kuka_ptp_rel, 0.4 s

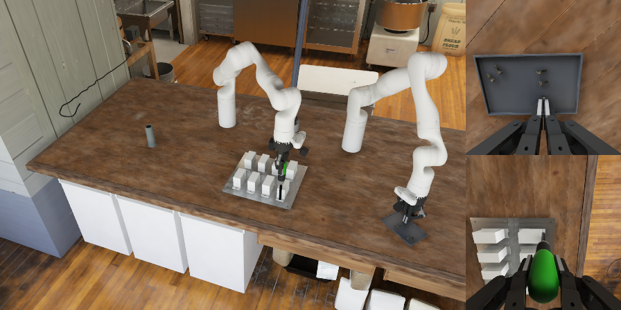R joints 36 53 -16 45 12 83 41, 540 101 193, 0 0 -100, 100 -2 0, 34. L joints -39 47 -11 94 12 40 63, 485 600 28, 0 0 -100, -66 -75 0, 1. Camera 1689 368 1190, -72 -30 -62, -36 93 -3

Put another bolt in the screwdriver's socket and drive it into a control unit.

R: PTP_REL {A1 -0.03, A2 -0.50, A3 -0.04, A4 -1.05, A5 -0.09, A6 1.48, A7 0.24}
R: GRIP(24.5)
L: PTP_REL {A1 -0.14, A2 -1.14, A3 -0.27, A4 -0.02, A5 -0.21, A6 1.14, A7 0.12}
L: GRIP(0.0)
